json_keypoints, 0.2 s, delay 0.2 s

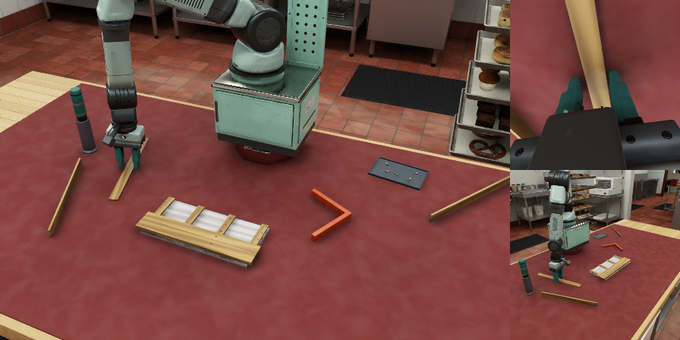R 258 -328 16, 2 -7 -100, -31 95 -8, 35. Camera 1157 458 811, -74 -32 -59, -39 92 -1
{"arm": {"points": [254.9, -319.9, 135.3, 266.4, -354.5, 17.7, 249.3, -302.2, 13.6]}}

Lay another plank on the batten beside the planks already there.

{"arm": {"points": [254.6, -320.0, 133.8, 266.3, -354.5, 16.1, 249.2, -302.2, 12.0]}}
